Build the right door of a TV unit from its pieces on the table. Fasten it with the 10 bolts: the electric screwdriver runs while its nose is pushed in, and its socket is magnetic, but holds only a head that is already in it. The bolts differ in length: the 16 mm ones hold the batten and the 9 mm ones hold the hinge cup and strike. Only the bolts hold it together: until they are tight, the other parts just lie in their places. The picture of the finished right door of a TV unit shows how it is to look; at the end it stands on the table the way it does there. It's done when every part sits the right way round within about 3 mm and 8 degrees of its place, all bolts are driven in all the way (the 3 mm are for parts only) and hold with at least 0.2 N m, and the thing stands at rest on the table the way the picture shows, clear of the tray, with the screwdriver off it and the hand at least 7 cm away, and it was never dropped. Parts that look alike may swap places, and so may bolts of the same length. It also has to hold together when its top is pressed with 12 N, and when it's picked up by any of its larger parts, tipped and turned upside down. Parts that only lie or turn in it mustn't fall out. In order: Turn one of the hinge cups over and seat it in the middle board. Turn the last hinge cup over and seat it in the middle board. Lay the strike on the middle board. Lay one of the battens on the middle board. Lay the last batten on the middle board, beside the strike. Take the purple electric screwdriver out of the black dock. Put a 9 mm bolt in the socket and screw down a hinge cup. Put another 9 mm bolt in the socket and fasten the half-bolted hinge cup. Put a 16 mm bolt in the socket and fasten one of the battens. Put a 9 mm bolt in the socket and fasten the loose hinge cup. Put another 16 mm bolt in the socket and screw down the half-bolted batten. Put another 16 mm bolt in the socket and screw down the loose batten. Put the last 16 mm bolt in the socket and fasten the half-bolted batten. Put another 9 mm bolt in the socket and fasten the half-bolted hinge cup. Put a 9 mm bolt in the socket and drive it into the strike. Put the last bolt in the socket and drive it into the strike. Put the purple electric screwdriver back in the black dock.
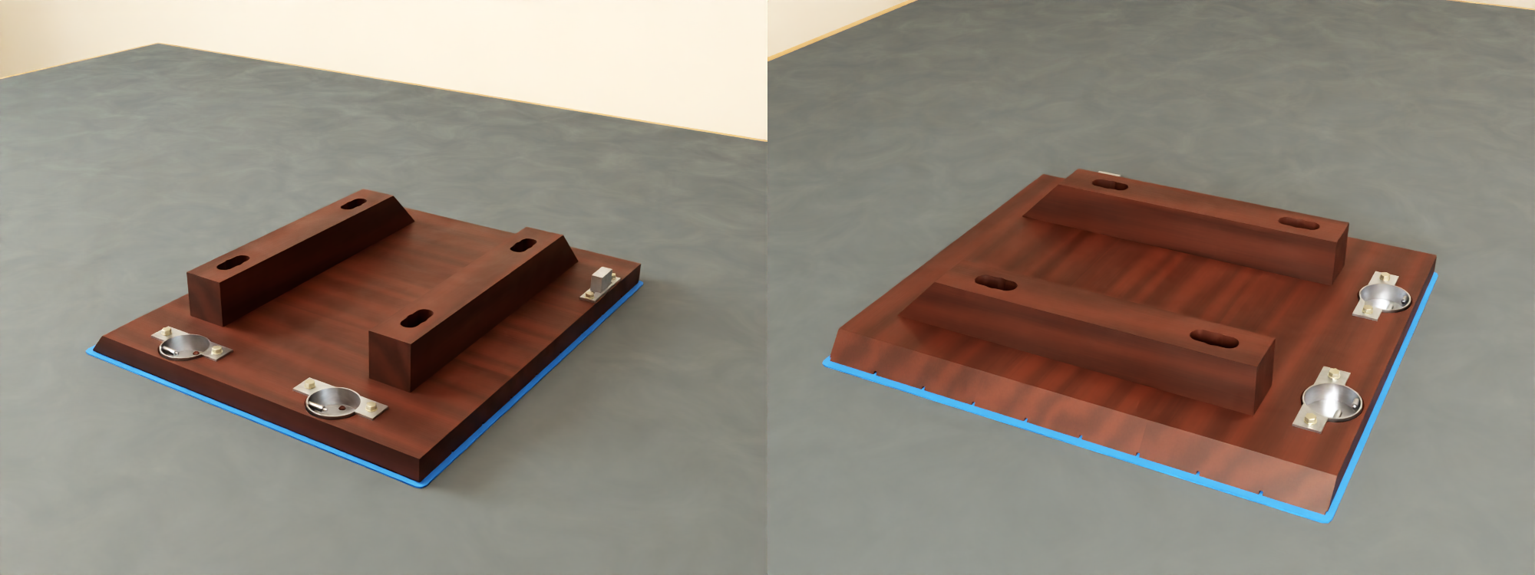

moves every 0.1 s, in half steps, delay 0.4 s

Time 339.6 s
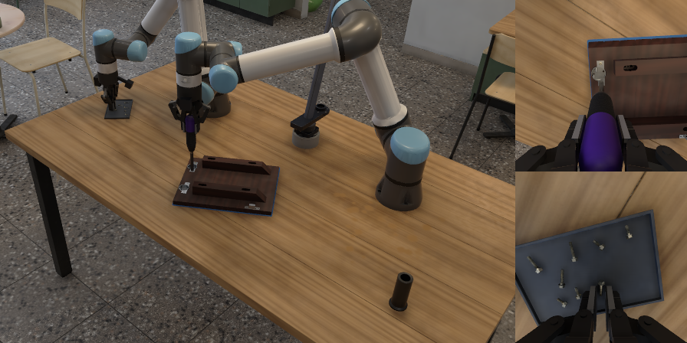C536 R367774722500600500484500401008 L455733620499600499599500483031

R500502500500500500494
hold
hold
hold
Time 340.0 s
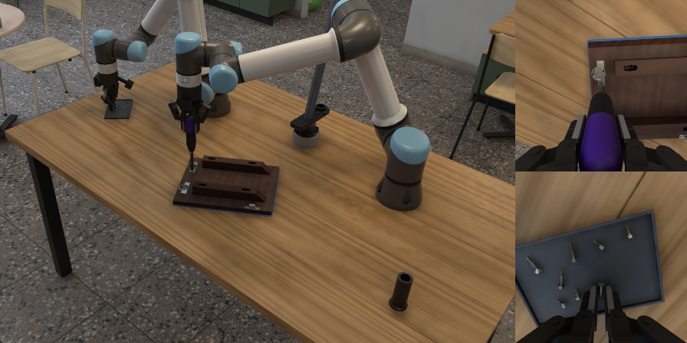C536 R367774722500600500484500401002 L455733620499600499599500483031

hold
hold
hold
hold
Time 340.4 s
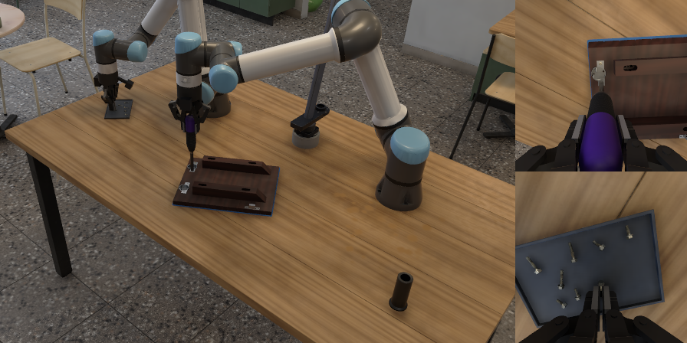C536 R367774722500600500484500401002 L455733620499600499599500483031

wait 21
R500500500 L503510501
R500494500 L502506499
R501488497 L500498500
R509484485498500496500 L498484501
R518482467498500490500 L498472501
R524480447499500483500 L497452503501500502500
R533480428496500478500 L493444510501500506500
R541482413496500471500 L486448522503500516500
